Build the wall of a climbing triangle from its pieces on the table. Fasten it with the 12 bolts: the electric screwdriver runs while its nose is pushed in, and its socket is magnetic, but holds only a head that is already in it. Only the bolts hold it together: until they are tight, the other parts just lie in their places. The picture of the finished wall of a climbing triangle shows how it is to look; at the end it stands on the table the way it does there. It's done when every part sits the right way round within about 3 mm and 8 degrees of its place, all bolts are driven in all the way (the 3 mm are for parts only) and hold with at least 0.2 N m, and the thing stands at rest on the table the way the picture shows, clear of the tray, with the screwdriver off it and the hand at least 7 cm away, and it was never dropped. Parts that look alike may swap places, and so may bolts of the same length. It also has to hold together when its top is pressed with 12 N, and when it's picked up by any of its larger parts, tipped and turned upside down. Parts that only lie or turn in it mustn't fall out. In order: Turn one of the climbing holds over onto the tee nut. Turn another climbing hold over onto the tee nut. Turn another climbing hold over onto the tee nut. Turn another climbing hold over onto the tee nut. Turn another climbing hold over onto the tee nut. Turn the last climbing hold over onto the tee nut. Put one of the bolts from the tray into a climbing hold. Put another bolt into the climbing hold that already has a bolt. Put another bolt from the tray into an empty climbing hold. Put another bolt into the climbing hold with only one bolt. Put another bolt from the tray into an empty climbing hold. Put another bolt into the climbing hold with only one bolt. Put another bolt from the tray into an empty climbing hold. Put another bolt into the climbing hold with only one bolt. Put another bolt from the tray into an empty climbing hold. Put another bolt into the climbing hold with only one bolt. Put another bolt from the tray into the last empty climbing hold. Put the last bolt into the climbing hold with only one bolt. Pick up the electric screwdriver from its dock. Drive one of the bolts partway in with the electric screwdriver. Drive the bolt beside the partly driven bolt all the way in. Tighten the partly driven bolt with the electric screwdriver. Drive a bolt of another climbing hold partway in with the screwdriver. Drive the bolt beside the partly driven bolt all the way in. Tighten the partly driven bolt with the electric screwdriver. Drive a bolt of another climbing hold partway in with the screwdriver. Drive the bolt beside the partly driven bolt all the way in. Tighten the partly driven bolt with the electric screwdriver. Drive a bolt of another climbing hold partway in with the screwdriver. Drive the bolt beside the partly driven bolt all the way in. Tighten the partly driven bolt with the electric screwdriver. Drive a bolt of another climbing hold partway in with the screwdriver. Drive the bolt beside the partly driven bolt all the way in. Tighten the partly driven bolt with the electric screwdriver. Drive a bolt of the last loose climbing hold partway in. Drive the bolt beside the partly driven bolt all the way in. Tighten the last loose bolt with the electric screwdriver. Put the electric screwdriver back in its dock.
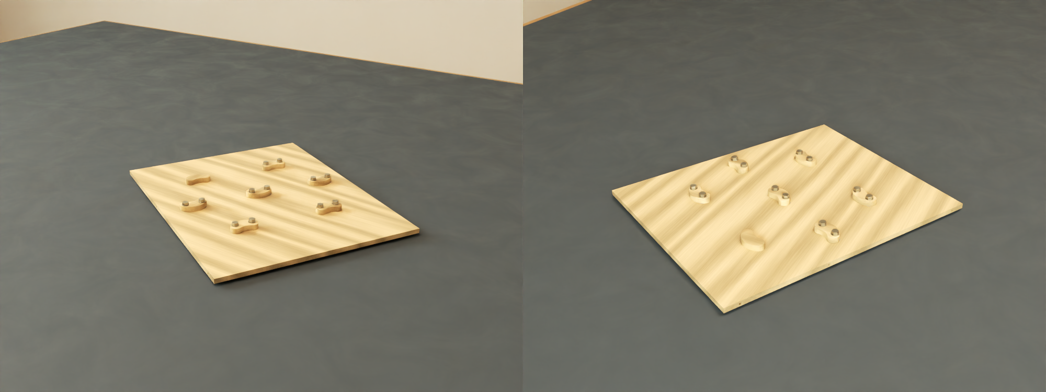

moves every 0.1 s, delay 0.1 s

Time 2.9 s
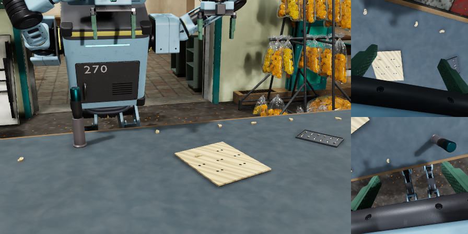C519 R452536550500600500403500477110e382514547 L539541590500600500597500524110e563507660

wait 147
R500495500e503502499 L500496500e497492503
R500487501 L500487501e494480506
R500479501499500500500 L500479501499500500500e493470507
R499475501 L499475501e492465507
R500475501 L499475501e493464505
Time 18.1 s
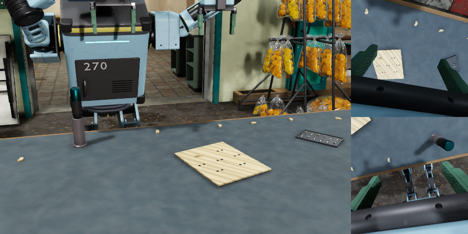C519 R452530551500600499403500477110e383510548 L539536590500600499597500524110e561499662

R500479500 L500479499e494468503
R500486499 L501486499e496476501
R500496498501500500500e501499499 L501495498501500500500
hold
R501501499
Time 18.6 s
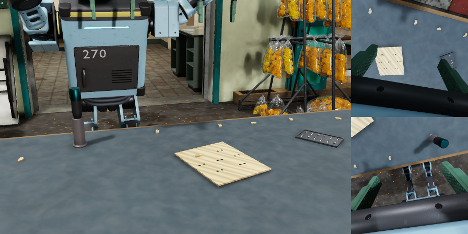C519 R452522551500600500403500476110e383501549 L539527590500600500597500524110e558485663

hold
hold
hold
hold
B500502500
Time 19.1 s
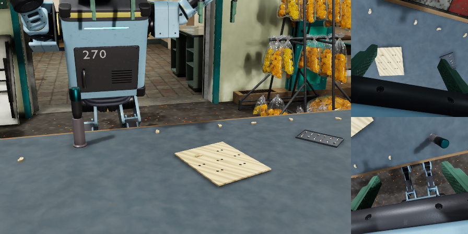C519 R452521550500600500403500476110e383501549 L539527590500600500597500524110e558485664

B500506500
B501510500
B501514500
L501501500 B502518500
B502521500
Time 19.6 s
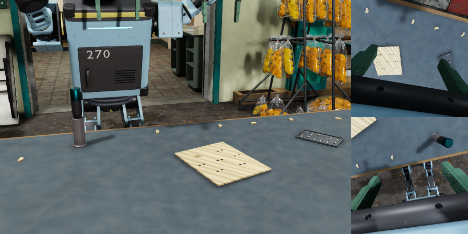C519 R456521551500600500403500476110e387501550 L543526591500600500597500524110e561485664

B502524500
B502527500
B502530500
B502532499
B503534499
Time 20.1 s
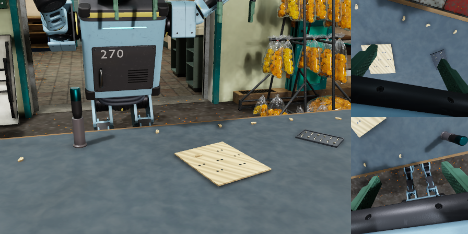C519 R471521554500600500403500476110e400501552 L558527593500600500597500524110e575485667

B503535500
B503536500
B503537500
B503538500
B503538500
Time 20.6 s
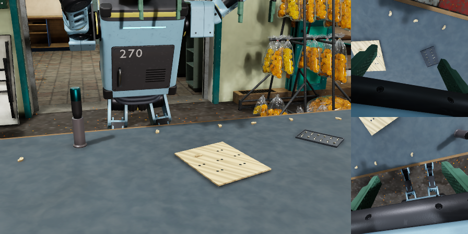C519 R493521557500600500403500477110e424501556 L579527597500600500597500523110e599485670

B503537500
B503537500
B502536499
B502534499
B503532500
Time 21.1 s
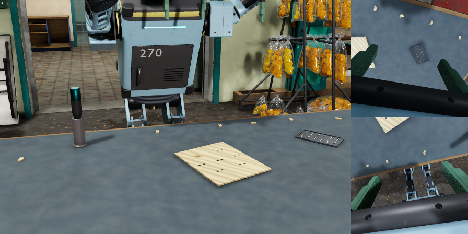C519 R512521560500600500403499477110e443501559 L599527600500600500597500523110e618485673

B503530500
B502527500
B502524500
B501521500
B501517500
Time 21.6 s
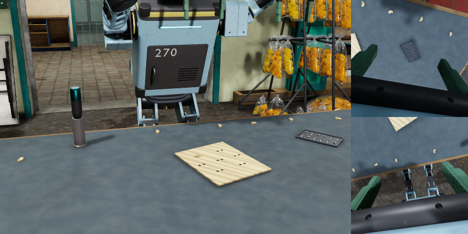C519 R527521562500600500403499477110e458501562 L614527602500600500597500523110e633485675

B501514500
B501510500
B501506500
hold
hold
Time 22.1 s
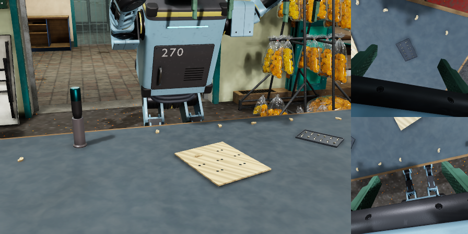C519 R531521563499600500403499477110e462501562 L618527603500600500597500523110e637485676

hold
hold
hold
hold
hold
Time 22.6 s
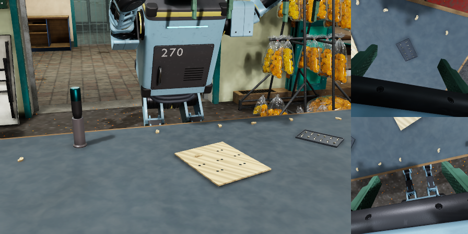C519 R531521563500600500403500477110e462501562 L618527602500600500597500523110e637485676

hold
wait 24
L502502501499501501500
L505504501498501502500e504508506
L509507502497502504500e506511509
L511510502496504505500e508516512
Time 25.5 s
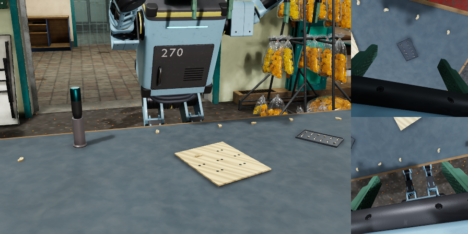C519 R531521563500600500403500477110e462501562 L619528603498600498597503522110e638487677

L512513502494505506500e511522513
L511517501493506508500e512527513
L509520499492508509500e513532512
L507525496491510509500e513537509
L503527493490513509500e513540506
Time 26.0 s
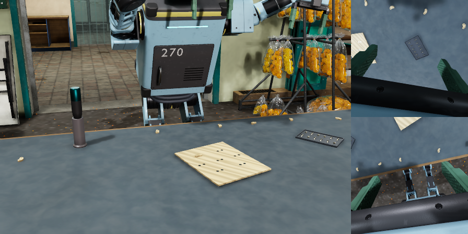C519 R531521563500600500403500477110e462501562 L625538603480597485598521506110e646504685

L497529489489515509500e513543501
L489530484488517509500
L482529480487518509500e510546489
L475527476486520508500
L467524473485522506500e506542475
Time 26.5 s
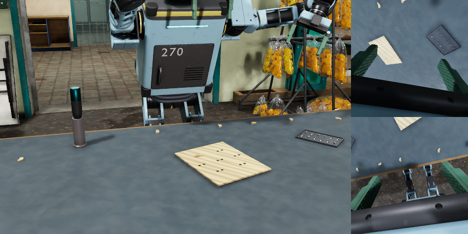C519 R531521563500600500403500477110e462501562 L618554593457587474588534468110e652528681

L461521472485523505500e503540469
L456516471485524505500e501534465
L453512473485524503500e499527463
L451508476485523502500e497522462
L451504480485522501500e495516464
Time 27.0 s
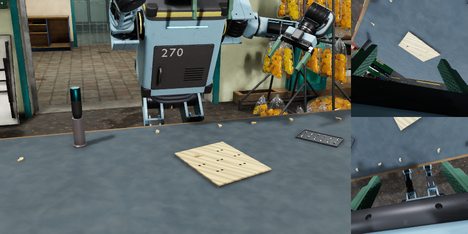C519 R531521563500600500403499477110e462501562 L594562579439575475561524424110e652546661

L453503484486521500500e493511465
L457501487488519500500e493507468
L462500490490516500500e493504471
L468500494491513499500e494502476
L475499496493511499500
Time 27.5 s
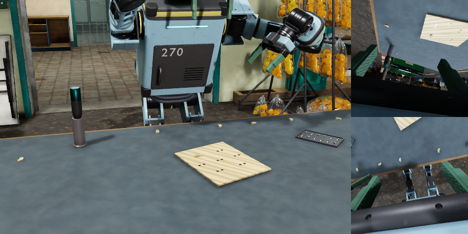C519 R531522563500600500403499477110e462501562 L573563573432571481533507406110e648550646

L482499498495508499500e496500487
L490500499497504500500
L496500500
L499501500500500500500
hold
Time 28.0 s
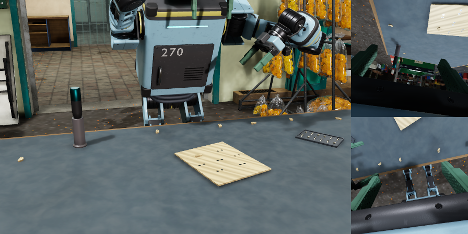C519 R531521563500600500403500477110e462501562 L566563572431571483524500403110e646550640

hold
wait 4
R500500500500500500460
R499502500500499500460
R498504501500498500460e495498500
R493511502500495500460e487496499
